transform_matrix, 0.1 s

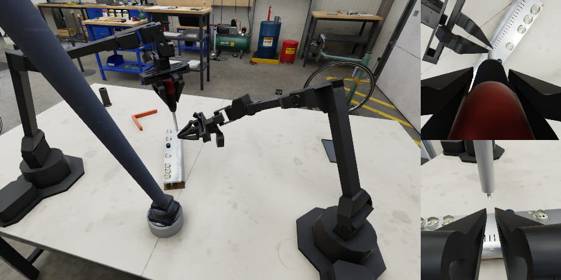R 275 52 108, -35 84 -42, 93 38 -1, 8. L 267 71 256, 2 -8 -100, -78 62 -6, 35. Camera -310 -211 571, 77 20 -60, 26 -97 1
right matrix: -0.148 0.926 -0.348 0.275 0.394 0.378 0.837 0.052 0.907 -0.013 -0.421 0.108; gripper: 0.008
left matrix: -0.624 -0.781 0.017 0.267 -0.780 0.621 -0.076 0.071 0.049 -0.060 -0.997 0.256; gripper: 0.035

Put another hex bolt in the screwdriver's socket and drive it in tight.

right matrix: -0.178 0.927 -0.331 0.277 0.490 0.375 0.786 0.061 0.853 -0.022 -0.521 0.096
left matrix: -0.703 -0.711 0.011 0.280 -0.710 0.701 -0.061 0.084 0.036 -0.051 -0.998 0.246; gripper: 0.024
